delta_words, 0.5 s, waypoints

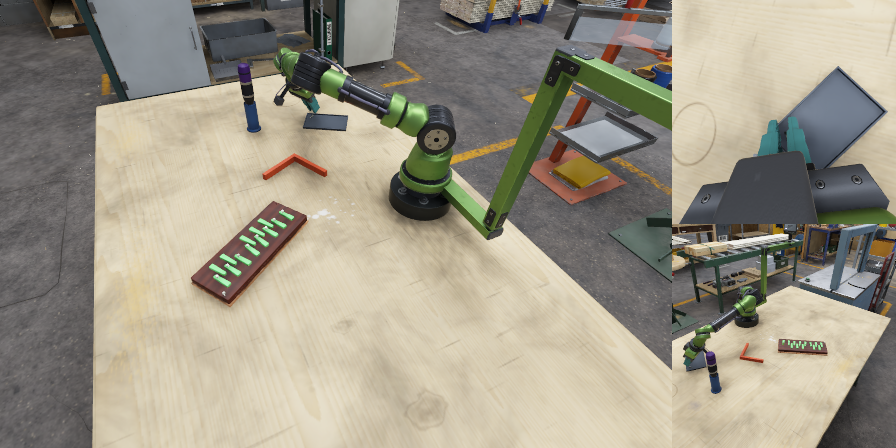R -74 629 1177, 32 87 38, 76 0 -65, 13. Camera 1430, 1 72 70, 100 -1 0

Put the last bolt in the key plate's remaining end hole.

R down 20 away 1 tipaway 0
